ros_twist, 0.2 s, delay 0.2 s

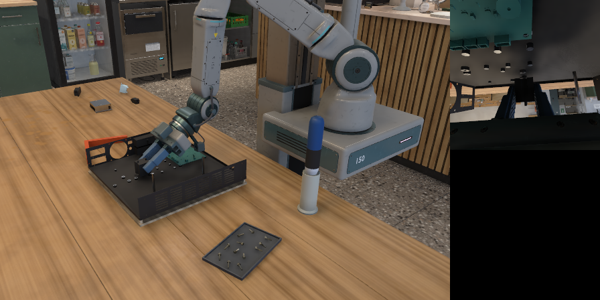R -188 -476 810, 1 -84 -55, 100 2 0, 27. Base. Camera 689 -868 1304, -72 54 -43, 60 80 0

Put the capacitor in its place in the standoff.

twist: {linear: {x: 0.001, y: 0.002, z: -0.010}, angular: {x: 0.00, y: 0.00, z: 0.00}}
gripper: {position: 0.000}
cmd_vel: {linear: {x: 0.000, y: 0.000}, angular: {z: 0.00}}
